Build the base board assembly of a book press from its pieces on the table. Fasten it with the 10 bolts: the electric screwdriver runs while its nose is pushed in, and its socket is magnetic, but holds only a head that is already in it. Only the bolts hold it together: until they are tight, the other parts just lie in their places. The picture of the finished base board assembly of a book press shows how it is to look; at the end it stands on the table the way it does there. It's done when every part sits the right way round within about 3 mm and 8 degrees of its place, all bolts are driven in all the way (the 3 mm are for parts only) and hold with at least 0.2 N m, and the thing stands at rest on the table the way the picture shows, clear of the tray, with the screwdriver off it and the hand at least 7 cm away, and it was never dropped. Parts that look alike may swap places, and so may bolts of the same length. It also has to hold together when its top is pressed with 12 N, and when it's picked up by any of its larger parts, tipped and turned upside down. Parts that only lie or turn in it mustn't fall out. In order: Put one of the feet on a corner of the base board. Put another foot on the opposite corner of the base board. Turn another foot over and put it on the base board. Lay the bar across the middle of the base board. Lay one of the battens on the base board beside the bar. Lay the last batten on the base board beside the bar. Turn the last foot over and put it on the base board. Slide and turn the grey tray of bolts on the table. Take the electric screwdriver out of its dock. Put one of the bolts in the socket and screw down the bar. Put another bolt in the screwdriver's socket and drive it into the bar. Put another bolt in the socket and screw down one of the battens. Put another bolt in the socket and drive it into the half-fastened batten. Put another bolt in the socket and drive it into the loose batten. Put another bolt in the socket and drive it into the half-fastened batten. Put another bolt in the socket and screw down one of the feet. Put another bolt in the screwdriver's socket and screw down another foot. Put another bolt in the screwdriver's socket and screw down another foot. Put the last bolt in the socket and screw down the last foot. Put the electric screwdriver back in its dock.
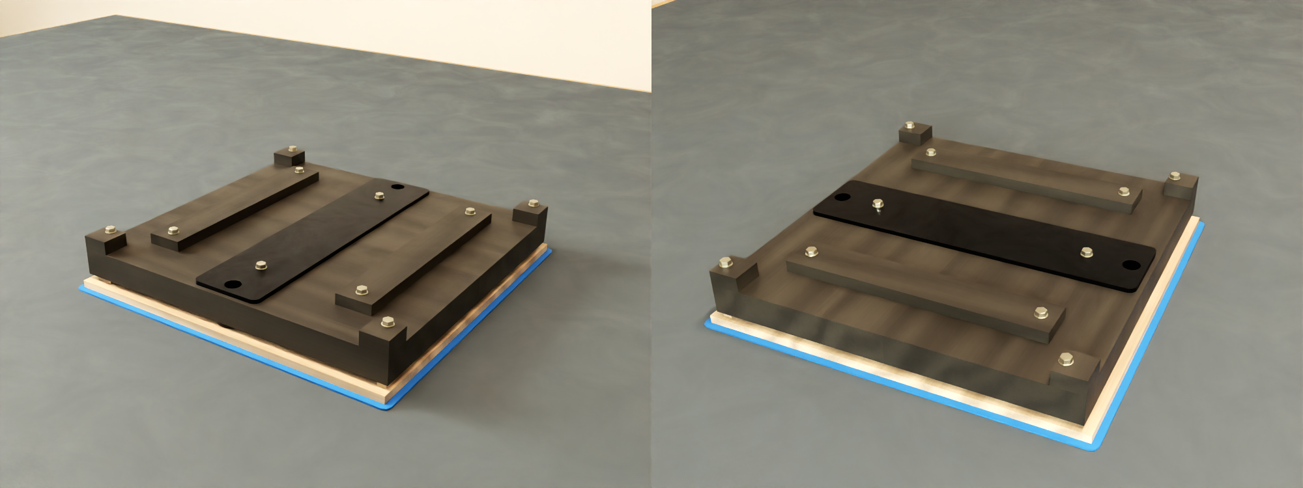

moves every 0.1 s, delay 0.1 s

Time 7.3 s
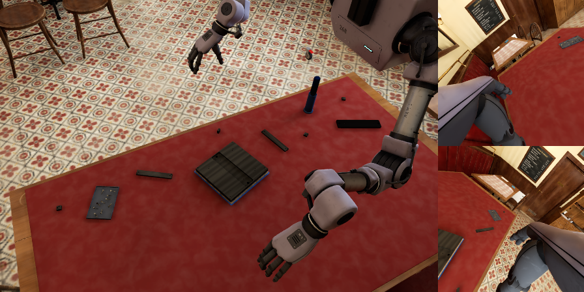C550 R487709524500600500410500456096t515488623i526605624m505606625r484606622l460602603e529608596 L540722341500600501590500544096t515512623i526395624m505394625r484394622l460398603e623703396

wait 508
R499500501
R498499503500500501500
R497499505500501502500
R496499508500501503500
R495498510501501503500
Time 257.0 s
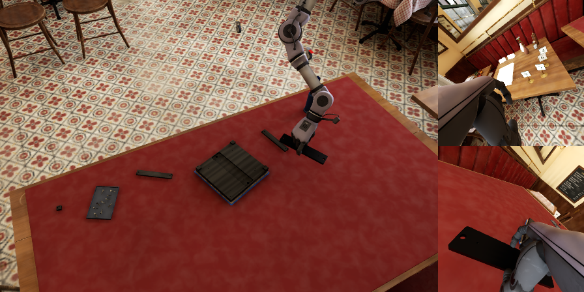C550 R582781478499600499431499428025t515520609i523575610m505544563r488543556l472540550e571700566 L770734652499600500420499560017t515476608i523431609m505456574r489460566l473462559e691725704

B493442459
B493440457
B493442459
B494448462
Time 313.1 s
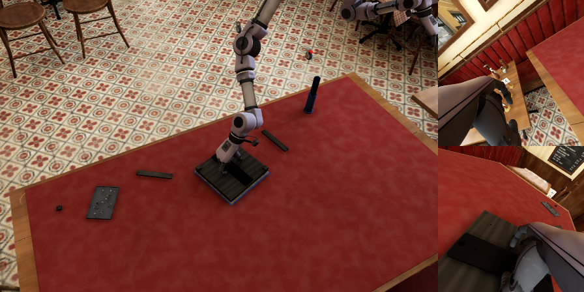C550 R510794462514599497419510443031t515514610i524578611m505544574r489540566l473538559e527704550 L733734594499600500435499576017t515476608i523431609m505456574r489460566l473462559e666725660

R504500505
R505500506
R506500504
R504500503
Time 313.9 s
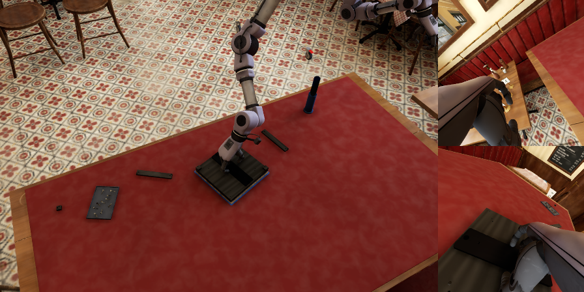C550 R513794465514599497419510443032t515514610i524580611m505544574r489540566l473538559e525705553 L733734594499600500435499576017t515476608i523431609m505456574r489460566l473462559e666725660

R497501497i500498500
R496500496
hold
hold
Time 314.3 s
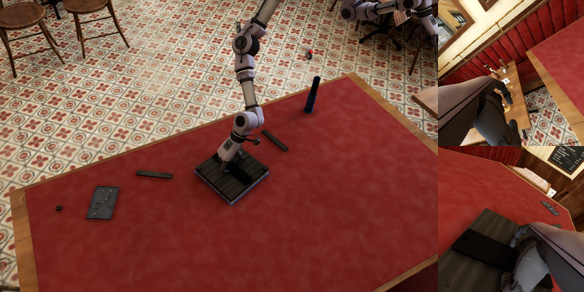C550 R512795464515599497419510443031t515514610i524578611m505544574r489540566l473538559e526705552 L733734595499600500435499576017t515476608i523431609m505456574r489460566l473462559e666725660

Ri500501500
hold
hold
hold
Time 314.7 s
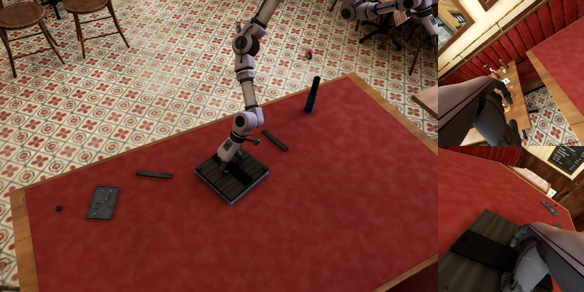C550 R512794464514599497419510443031t515514610i524579611m505544574r489540566l473538559e525705552 L733734594499600500435499576017t515476608i523431609m505456574r489460566l473462559e666725660

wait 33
Rt500502499i500497499
Rt500505499i499495499
hold
Rt500503499i500496499
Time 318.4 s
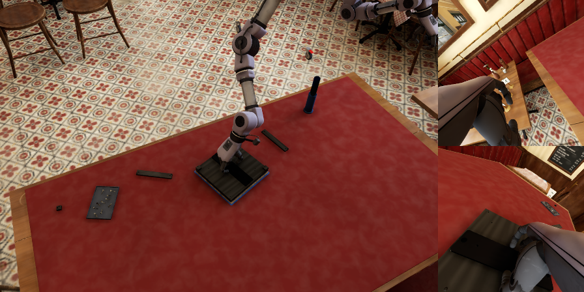C550 R512794464514599497419510443027t515518609i523575610m505544574r489540566l473538559e525705552 L733734594499600500435499576017t515476608i523431609m505456574r489460566l473462559e666725660

Rt500504499i499495499
Rt500504500i500499500
Rt500504500i500501500
hold
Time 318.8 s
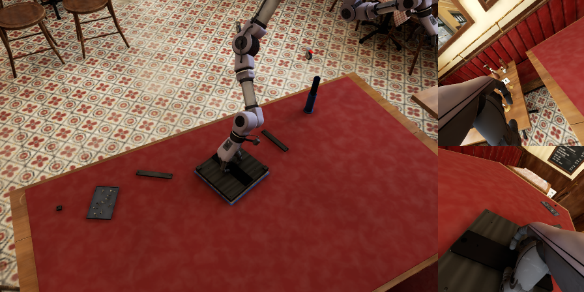C550 R512794464514599497419510443021t515522609i523572610m505544574r489540566l473538559e525705552 L733734594499600500435499576017t515476608i523431609m505456574r489460566l473462559e666725660

Rt500502500
Rt500502500
hold
Rt500501500
Rt500501500
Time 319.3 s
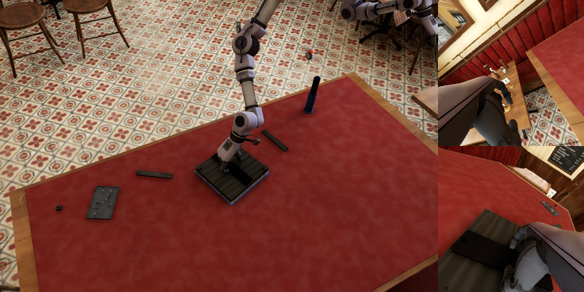C550 R512794464514599497419510443018t515525609i523574610m505544574r489540566l473538559e525705552 L733734594499600500435499576017t515476608i523431609m505456574r489460566l473462559e666725660

Rt500501500
Rt500501500
Rt500501500
Rt500501500
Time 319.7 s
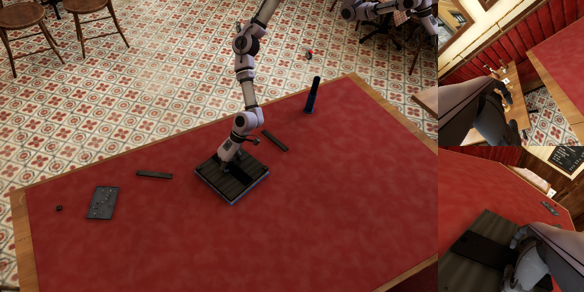C550 R512794464514599497419510443018t516526609i523574610m505544574r489540566l473538559e525705552 L733734594499600500435499576017t515476608i523431609m505456574r489460566l473462559e666725660

Rt500501500
Rt500500499i500496499m500500499
Rt501507497i499489496m500500497r500500498l500500498
Rt502515494i499483493r500500497
Rt502518492i499483492m500500497r500500497l500500497
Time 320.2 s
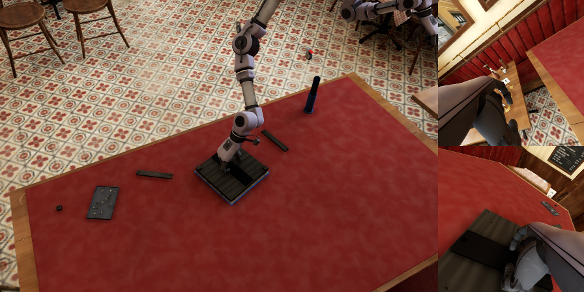C550 R512794464514599497419510443013t516528607i523569608m505544573r489540565l473538559e525705552 L733734594499600500435499576017t515476608i523431609m505456574r489460566l473462559e666725660

Rt501514494i499488495m500500497r500500497
Rt500509498i499493499m500500497r500500497l500500498
Rt500508498i499493499m500500497r500500497l500500498
Rt501510496i499490497m500500497r500501497l500500498
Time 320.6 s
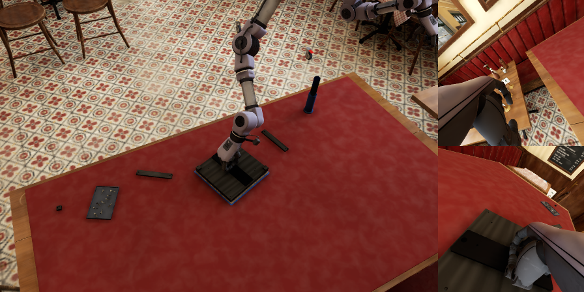C550 R512794464514599497419510443000t517544603i522555604m505544569r489540560l473538555e525705552 L733734594499600500435499576017t515476608i523431609m505456574r489460566l473462559e666725660

Rt502512494i499488495m500500497r500501497l500501498
Rt502513493i499486493m500500497l500501498
Rt502514492i499486492m500500497r500501498l500501498
Rt503515491i499485491m500501498l500501498
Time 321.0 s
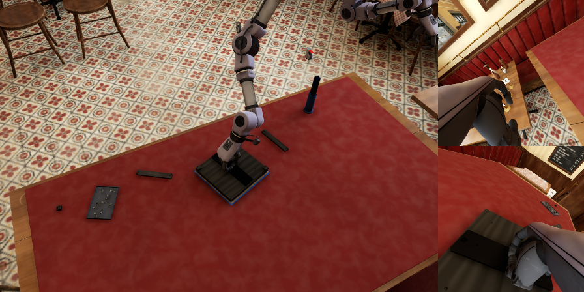C550 R512794464514599497419510443000t516544605i521553607m505544565r488541557l473539553e525705552 L733734594499600500435499576017t515476608i523431609m505456574r489460566l473462559e666725660

Rt503516490r500501499
Ri499485490m500501499r500501499l500501499
Rt503517490i499485490
Ri499484489
hold
Rt504517489
R500500499i499483488
R501500498t505517489
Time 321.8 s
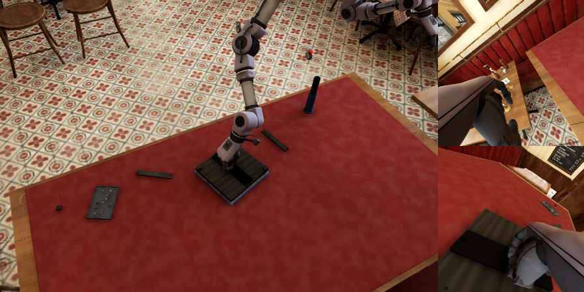C550 R512794464514599497419510443000t514546606i521552608m505545563r488543555l472540551e525705552 L733734594499600500435499576017t515476608i523431609m505456574r489460566l473462559e666725660

R503500497
Rt506517489
R501500499
R499500499t504507495i499493494m500499503r500499503l500499502
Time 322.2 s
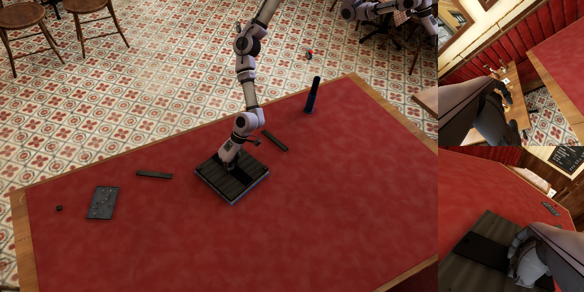C550 R513794463514599497419510443000t513546606i521551608m505545563r488543555l472540551e527705551 L733734594499600500435499576017t515476608i523431609m505456574r489460566l473462559e666725660

R498500498t503502498i499496498m500498507r500499505l500499504
R497500498t502491502i500505502m500499507r500497507l501497506
R496500499t502488502i501509502m500500506r500498507l501498506
R496500500t501486502i501512501m500500505r500499505
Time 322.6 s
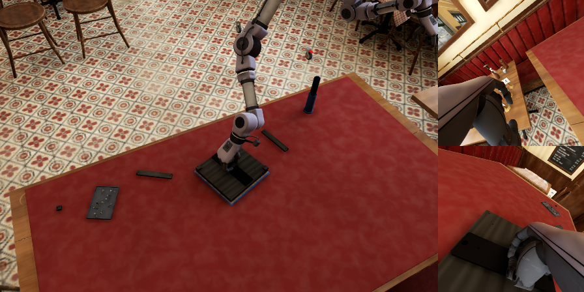C550 R512795462515599497419510443000t515541607i521553609m505543570r489540562l473538556e527705550 L733734594499600500435499576017t515476608i523431609m505456574r489460566l473462559e666725660

R497500502t500487502i501512501m500500504r500500503l500500502
R501500504t500488501i501511500
R503500505t500490499i501510500
R503500503t500490500i501510500
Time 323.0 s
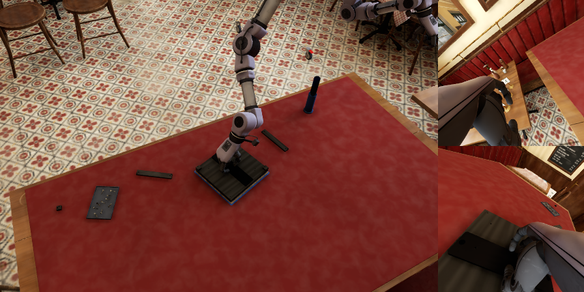C550 R511794463514599497419510443014t515526609i523567610m505543574r489540566l473537559e526705551 L733734594499600500435499576017t515476608i523431609m505456574r489460566l473462559e666725660

Rt501492501i501508502
Rt500495501
Ri500502501
Rt500499500
hold
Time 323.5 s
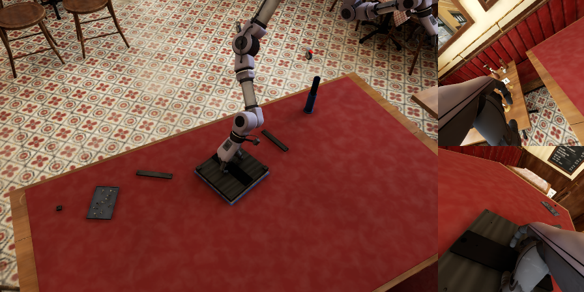C550 R512794463514599497419510443031t515515610i524578611m505543574r489540566l473537559e526705552 L733734594499600500435499576017t515476608i523431609m505456574r489460566l473462559e666725660

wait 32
R500500499
R498500498
R497500497
R497500496
R498500497
